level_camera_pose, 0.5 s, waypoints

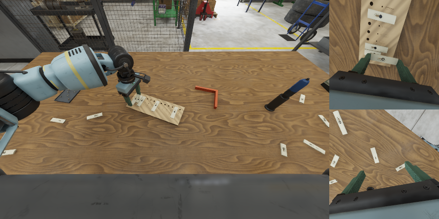R 612 354 124, 0 100 0, -72 0 -70, 110. L -154 424 368, 0 100 0, -40 0 -92, 72. Base. Head 0 55. Camera 1248, 0 82 57, 100 0 0
R653588281500600500428500430110 L461606342500600500460500408072 B500500500 E500500

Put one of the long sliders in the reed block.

R653589281500600500429500430110 L461606342500600500460500408068 B512451500
